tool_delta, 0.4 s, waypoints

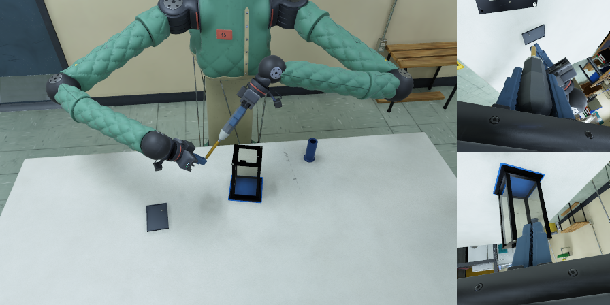R -99 905 840, 61 71 35, -50 0 86, 2. L 13 780 904, -58 74 -34, -15 -51 -84, 32. Base. Camera 1114, 0 72 70, 100 1 0

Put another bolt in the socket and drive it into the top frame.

R498500496500518500498 L499501500500500510486 B500500500
